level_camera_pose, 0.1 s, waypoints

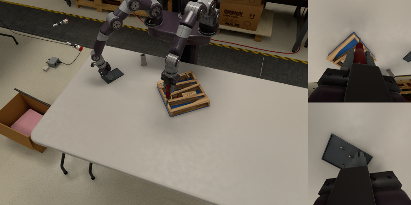R -381 1346 1309, 29 96 -5, -17 0 -99, 2. L 42 1120 989, -8 100 1, -85 -7 53, 34. Base. Camera 1372, -3 78 62, 100 4 0
R405837577529596495483500401002 L510780497492600501415493553034 B500500500

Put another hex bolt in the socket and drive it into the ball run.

R408831574530595492467502406000 L499781509468595506420469551025 B500501500
